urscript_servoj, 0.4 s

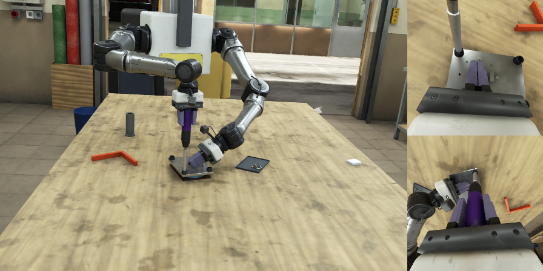R joints 85 29 -88 77 -93 88 -130, 621 -170 224, 0 1 -100, -4 -100 -1, 32. L joints 60 6 -86 52 -54 41 -79, 585 -120 51, -4 -85 -53, -100 4 0, 0. Torso joints 337. Base. Camera 1943 -690 633, -87 39 -31, 39 92 6
servoj([1.4906, 0.5127, -1.5445, 1.3464, -1.6251, 1.5430, -2.2729]) # right
rq_move(169) # right
servoj([1.0545, 0.0967, -1.5032, 0.9060, -0.9347, 0.7238, -1.3868]) # left
rq_move(255) # left
set_torso([0.337])
set_base([0.000, 0.000, 0.0000])

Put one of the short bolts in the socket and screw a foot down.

servoj([1.4901, 0.5125, -1.5468, 1.3595, -1.6329, 1.5403, -2.2584]) # right
rq_move(255) # right
servoj([1.0495, 0.0973, -1.5033, 0.9062, -0.9353, 0.7217, -1.3905]) # left
rq_move(241) # left
set_base([0.000, 0.000, -0.0003])
